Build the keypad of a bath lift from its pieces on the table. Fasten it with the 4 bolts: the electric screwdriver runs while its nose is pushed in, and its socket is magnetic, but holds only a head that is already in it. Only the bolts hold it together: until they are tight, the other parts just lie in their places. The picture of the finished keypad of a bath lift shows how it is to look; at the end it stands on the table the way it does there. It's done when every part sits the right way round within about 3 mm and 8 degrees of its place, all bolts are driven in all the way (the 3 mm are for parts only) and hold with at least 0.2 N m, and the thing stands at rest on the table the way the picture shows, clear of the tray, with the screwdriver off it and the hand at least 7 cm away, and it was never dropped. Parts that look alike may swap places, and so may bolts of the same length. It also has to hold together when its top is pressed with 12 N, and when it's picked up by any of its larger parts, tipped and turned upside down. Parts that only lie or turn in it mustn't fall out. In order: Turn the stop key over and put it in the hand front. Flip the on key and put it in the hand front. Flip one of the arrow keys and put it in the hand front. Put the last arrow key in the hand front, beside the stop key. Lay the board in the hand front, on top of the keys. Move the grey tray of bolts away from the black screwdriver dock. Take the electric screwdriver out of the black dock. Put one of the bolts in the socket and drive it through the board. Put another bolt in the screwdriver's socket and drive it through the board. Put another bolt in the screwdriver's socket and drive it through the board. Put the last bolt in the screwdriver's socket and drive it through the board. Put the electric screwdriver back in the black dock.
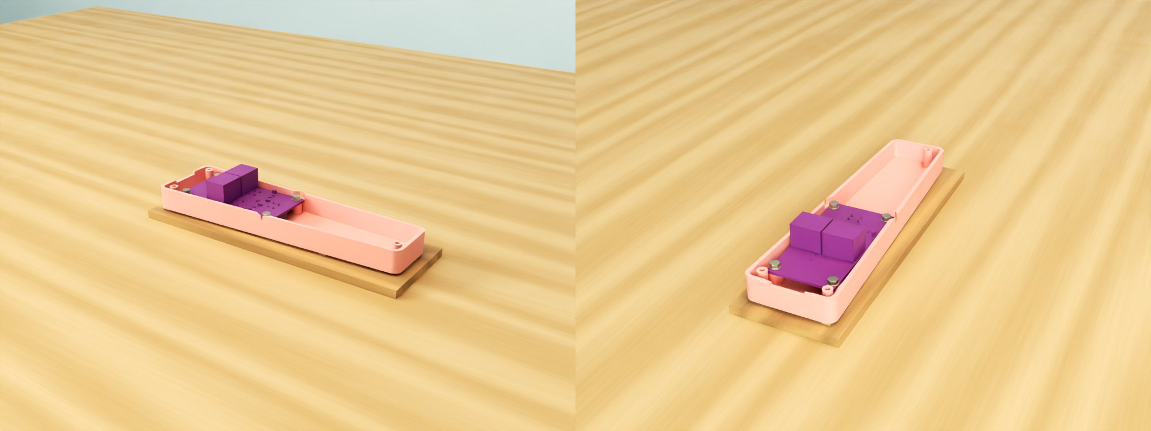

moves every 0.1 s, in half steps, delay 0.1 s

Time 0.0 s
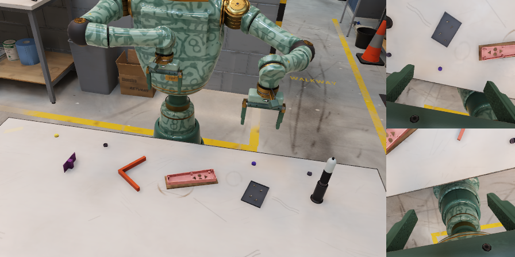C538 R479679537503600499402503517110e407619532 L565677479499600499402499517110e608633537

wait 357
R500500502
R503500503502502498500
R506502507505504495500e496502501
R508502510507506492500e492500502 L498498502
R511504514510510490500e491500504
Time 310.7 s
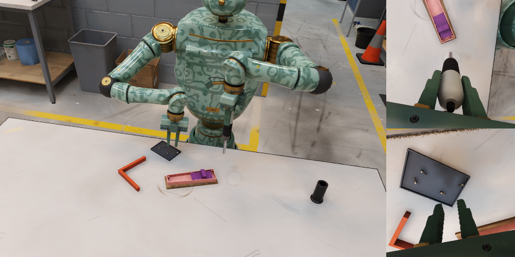C538 R488735516491599486599510506022e422682547 L539680487499600501543499590030e610637493

R491506494518444498500
R491514494516446497500
R492522493513454495500e499514515
R495528497509464496500
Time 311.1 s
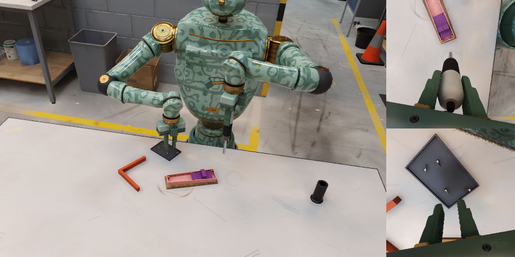C538 R486738515496600496590505544022e421682549 L539680487499600501543499590030e610637493

R498532498506476499500
R500530498502488500500
R500524500
R498514500
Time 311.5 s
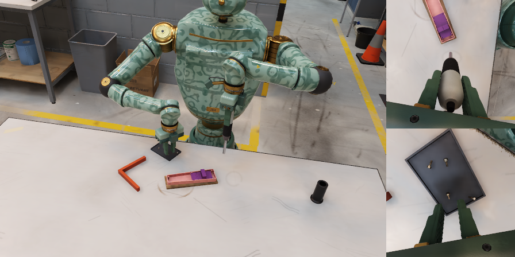C538 R486744514497600498584503554022e422685551 L539680487499600501543499590030e610637493

R500504502
R500500502500500500500
hold
hold
R500498500
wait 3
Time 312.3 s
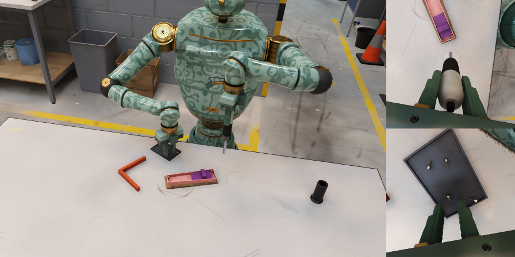C538 R486745514498600498584503554022e422686551 L539680487499600501543499590030e610637493

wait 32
R500500502500500500489
R500504502
R500506502
R500508502
R500508502
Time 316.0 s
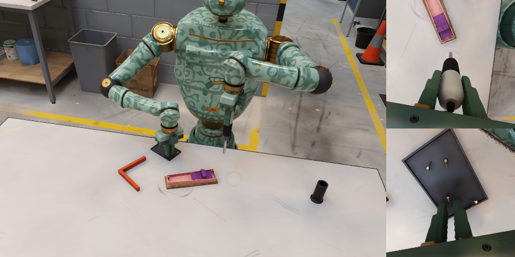C538 R486746515498600498584503554011e422686551 L539680487499600501543499590030e610637493

R500508500
R500506500
R500504502
R500504502
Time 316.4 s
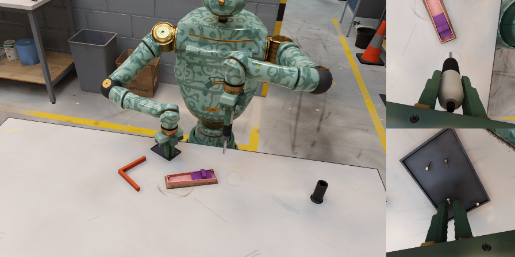C538 R486748515497600498584503554011e423687552 L539680487499600501543499590030e610637493

R500504500
R500504500
R500500500
hold
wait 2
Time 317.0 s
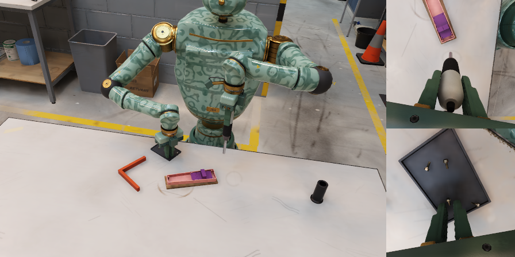C538 R486748515498600498584503554011e423687552 L539680487499600501543499590030e610637493

hold
hold
R500500500500500500489
hold
hold
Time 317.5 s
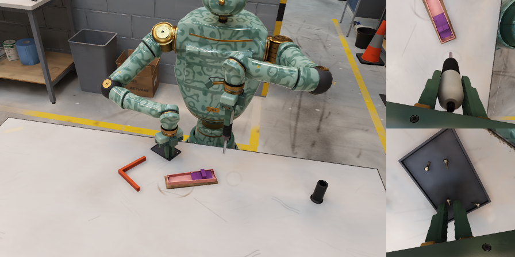C538 R486748515498600499584503554002e423687552 L539680487499600501543499590030e610637493

hold
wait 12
R500496502 L498496502
R500488502 L497496505500498502500
R500476500502502498500 L493496506498496502500
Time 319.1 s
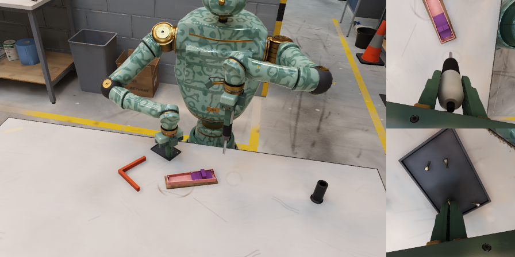C538 R486748515498600498584503554002e422687552 L539680487499600501542499591030e610637493

R502466498503506495500 L489496506499494504500
R507462494504516491500 L484494510499494506500
R512464491509528486500 L483494514499492506500
R518472488512538481500 L481492516499490506500
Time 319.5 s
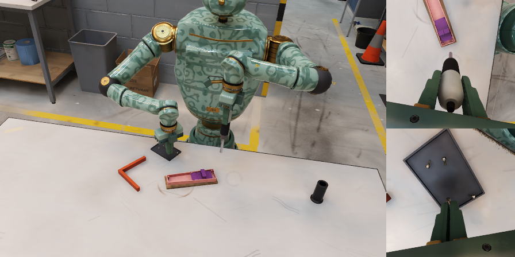C538 R487741514503600501588497547002e421683550 L536679489495600501538501592030e609637492

R519480484515546476500 L481492516499490506500
R521486481519548475500 L481492514499492506500
R521488481522548477500 L481492514497492507500
R521488481524548478500 L481494514497490507500
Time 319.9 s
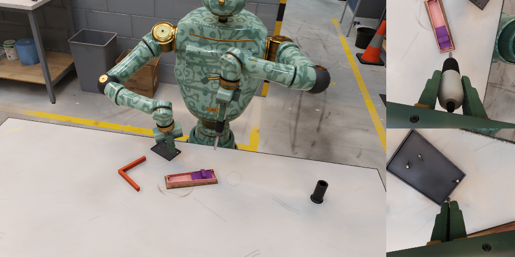C538 R490737510521597510597478514002e420682550 L532678492491600500532503595030e607636492

R521486481524548478500 L483494514500490508500
R521486481526546480500 L483492514500492508500
R521486481530544479500 L483492516499492506500
R520484479533544481500 L483492514499492506500
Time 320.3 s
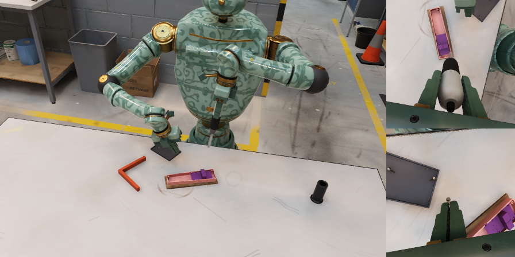C538 R494735506540590518590465475002e421683550 L528677495486599498525506597030e606636492

R521484481535542482500 L482492512499490506500
R521484481537540484500 L482492512499490506500
R521484481539538483500 L483492514497492507500
R519484482539538483500 L483492514498492509500
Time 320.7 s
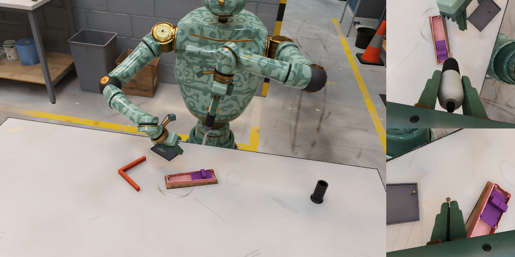C538 R498732501558577525572466440002e423683547 L524676497482598496518507598030e604635492

R519484482542536485500 L481494514500490508500
R519486482544532486500 L480496512499490506500
R518486480546530486500 L482502510499492506500
R517486482540526487500 L485508507499494504500e491516498
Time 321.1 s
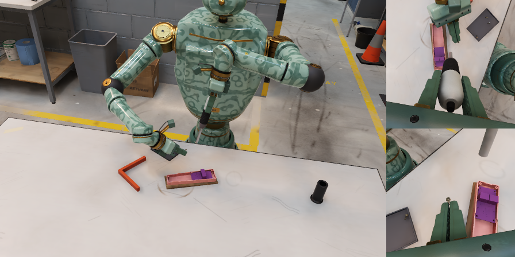C538 R502729498573561531550483415002e427685544 L519675500477597493511509599030e602635492

R514486487533520491500 L489512504499496504500
R509490494523514493500 L493510504
R503496497512508497500 L497508503
R502498500 L498504500
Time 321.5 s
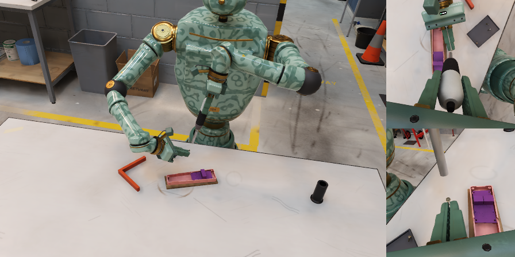C538 R504727495581549532537500407002e429685543 L517678500475596493508510599030e601638491

R502498500500500500500
hold
hold
hold
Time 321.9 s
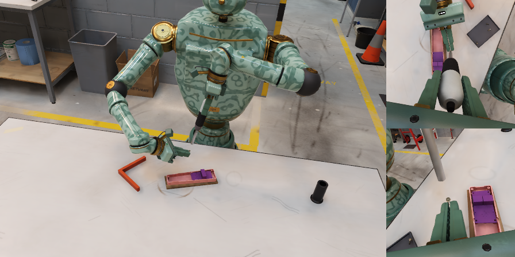C538 R505727495581549532537500407002e429685543 L517679500475596493508510599030e600639491

hold
L500498502
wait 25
L500500502
L498510500
L496522501
L494526501
L494524499
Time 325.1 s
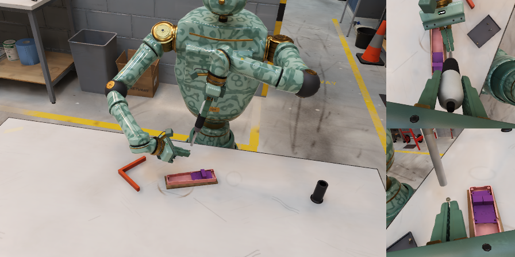C538 R505727495581549532537500407002e429685543 L516682500475596492508510599030e600642491

L496516499
R500498502 L498510498
L500506500
L500502500
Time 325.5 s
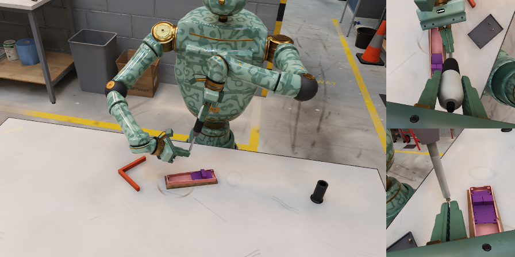C538 R505727495581549532537500407002e429685543 L515686499475596493508510599030e599644491

L500500498
L502500498
L502500502
L503500503
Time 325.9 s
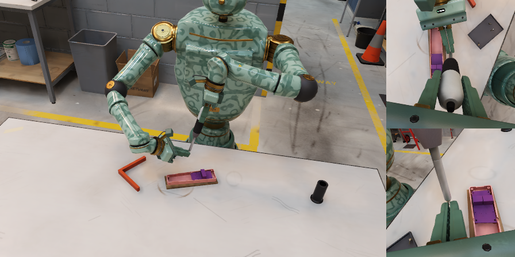C538 R505727495581549532537500407002e429685543 L515687499474596493508509599030e600645491

L501498504
L498498502
L498498500
L498498498
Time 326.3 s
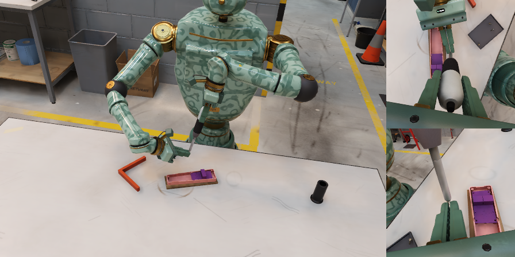C538 R505727495581549532537500407002e429685543 L515687500475596493508510599030e599644491

L500498500
L502500502498504500500
L502500502494516499500
L500500502491528496500
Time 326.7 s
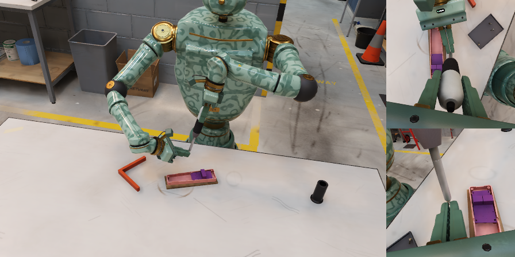C538 R505727495581549532537500407002e429685543 L515687499474596493511510599030e600645491

L498500500489534496500
L500502500489536496500
L500500500489536496500
L500500500491532496500e496518499
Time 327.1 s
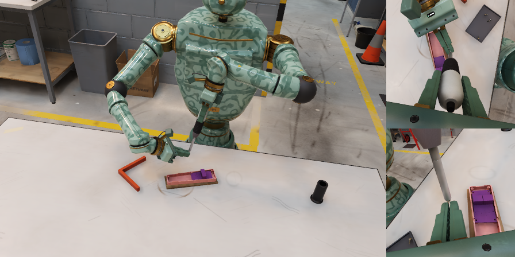C538 R505727495581549532537500407002e429685543 L515687500475597493536516592030e599647491

L500500500493520497500
hold
hold
R500496502
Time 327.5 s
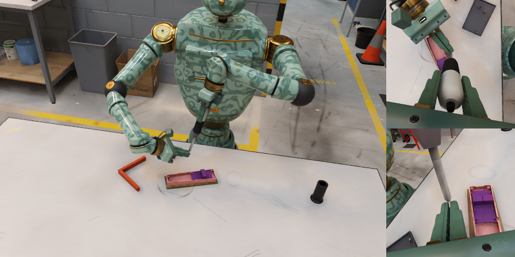C538 R505727495581549532537500407002e429685543 L515687499475597493547519586030e598649491

hold
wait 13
L500498502
L500496502
hold
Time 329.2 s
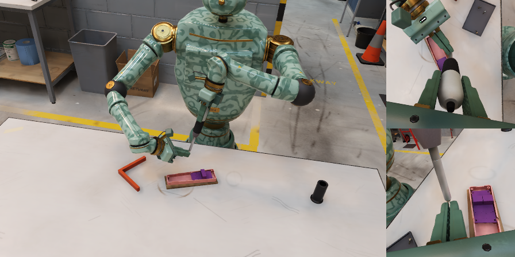C538 R505727495581549532537500407002e429685543 L515687500475597492547519586030e598648491

L500500502
L502502502
hold
L503502503
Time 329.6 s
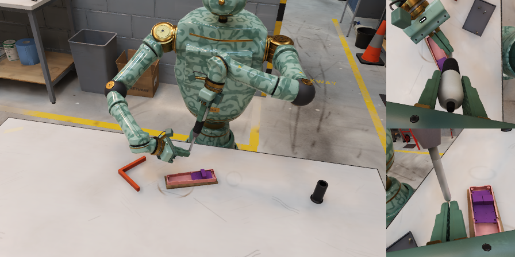C538 R505727495581549532537500407002e429685543 L515687500475596492547519586030e599649491

L499500504
L497500503
L496498499
L497500497
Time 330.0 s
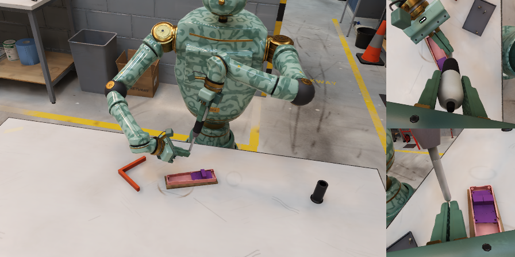C538 R504727495581549532537500407002e429685543 L515687500476597492547519586030e598648491

L499500496
L503502497
L504502499
L502502502
